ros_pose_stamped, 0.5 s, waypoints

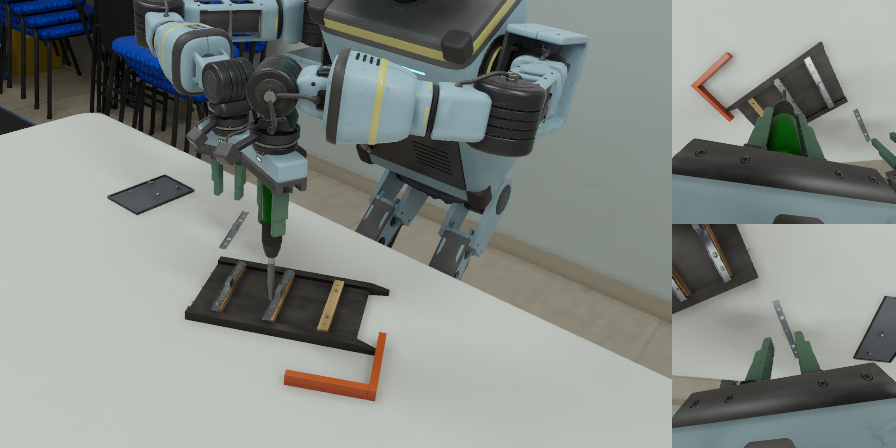R 455 -124 862, -1 0 -100, 36 -93 0, 30. L 582 101 941, 0 0 -100, -32 -95 0, 31. Base. Camera 1243 707 1461, -70 -51 -50, -63 77 8
right_pose: {position: {x: 0.4552, y: -0.1239, z: 0.8621}, orientation: {x: 0.983, y: 0.182, z: -0.003, w: 0.002}}
right_gripper: {position: 0.0298}
left_pose: {position: {x: 0.5815, y: 0.1007, z: 0.9413}, orientation: {x: -0.986, y: 0.164, z: 0.000, w: 0.001}}
left_gripper: {position: 0.0312}
base: {forward: 0.0000, left: 0.0000, turn_left: 0.000}

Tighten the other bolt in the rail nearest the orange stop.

right_pose: {position: {x: 0.4551, y: -0.1240, z: 0.8621}, orientation: {x: 0.983, y: 0.182, z: -0.003, w: 0.002}}
left_pose: {position: {x: 0.5736, y: 0.1005, z: 0.9329}, orientation: {x: -0.986, y: 0.164, z: 0.000, w: 0.001}}
left_gripper: {position: 0.0000}
